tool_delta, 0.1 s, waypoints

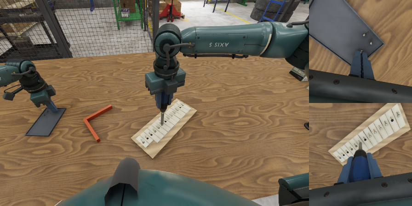R 31 337 326, 0 100 -1, 91 0 41, 28. L -458 462 408, 0 100 0, -49 0 87, 2. Base. Camera 483, 0 72 69, 100 0 0

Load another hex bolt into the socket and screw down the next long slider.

R500500500501500500472 L509500500501499501504 B500499500
